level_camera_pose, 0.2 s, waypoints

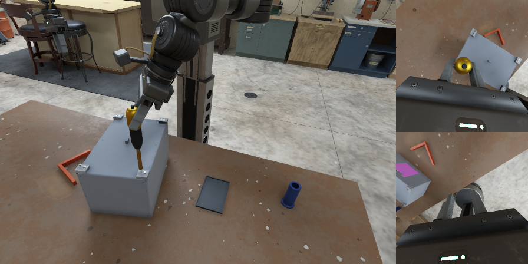R -567 320 1005, 13 97 -20, -73 23 64, 39. L -135 303 460, -47 88 -10, -21 0 98, 34. Base. Camera 678, 3 58 81, 100 -5 0
R358580501513597480427523564039 L466576365453588490479500598034 B500500500

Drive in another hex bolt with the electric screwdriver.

L466576365453588490479500598000
